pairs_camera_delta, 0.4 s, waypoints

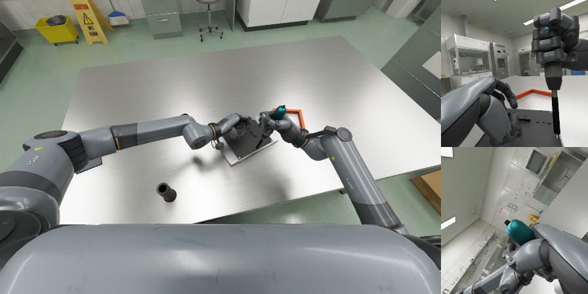R 118 -77 519, -96 8 -27, -21 -84 51, 0, tips 38 59 104, 24 38 69, 6 37 69, -13 34 63. L 106 -66 674, 71 31 63, -40 92 0, 1, tips 17 -34 108, 25 -59 109, 6 -44 75, -13 -40 67. Base. Head 0 60. Camera 613, 0 -50 -87

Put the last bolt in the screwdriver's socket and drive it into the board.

R: position x=-13 y=+6 z=+0 rotation rx=+1.8 ry=+3.6 rz=-2.1 thumb thumb_x=-1 thumb_y=+2 thumb_z=-1 index index_x=+0 index_y=+9 index_z=-12 middle middle_x=+2 middle_y=+7 middle_z=-9 ring ring_x=+1 ring_y=+9 ring_z=-8 | L: position x=+0 y=+0 z=+0 grip=-1 thumb thumb_x=+0 thumb_y=+0 thumb_z=+0 index index_x=-1 index_y=+0 index_z=+0 middle middle_x=+0 middle_y=+0 middle_z=+0 ring ring_x=+0 ring_y=+0 ring_z=-1 | base forward=+0 left=+0 turn_left=+0.0 | head pan=-0.1 tilt=+0.0
